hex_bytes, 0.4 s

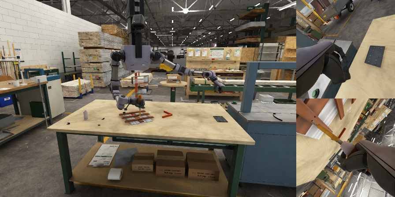R -25 459 1448, 89 17 -43, 40 17 90, 0, tips 36 62 104, 21 36 69, 5 35 70, -10 31 65, -25 29 63. L 739 392 1677, 0 100 0, -72 0 69, 2, tips 16 -34 108, 22 -59 110, 5 -44 74, -11 -40 66, -27 -38 59. Base. Camera 1384, 0 26 97, 100 0 0

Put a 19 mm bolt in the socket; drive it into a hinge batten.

84680E80D800800800FFF800800800800800800800800800800800800800800800800800800800800800FC7800800800800800800800800800800800800800800800800800800
